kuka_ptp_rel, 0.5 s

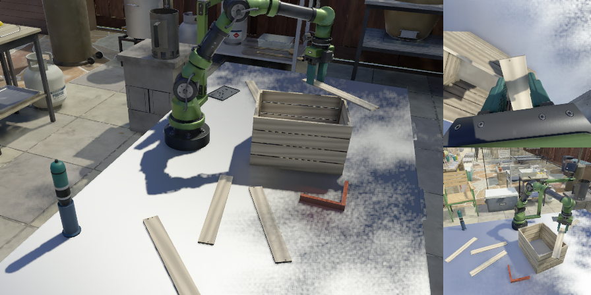R joints -19 26 13 76 -36 94 41, 413 217 229, 1 -3 -100, 59 81 -2, 42. Camera 542 -1176 745, -28 81 -51, 94 34 3

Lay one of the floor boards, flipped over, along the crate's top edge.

PTP_REL {A1 -2.27, A2 1.48, A3 -5.22, A4 -4.43, A5 1.11, A6 3.04, A7 22.20}
GRIP(31.5)
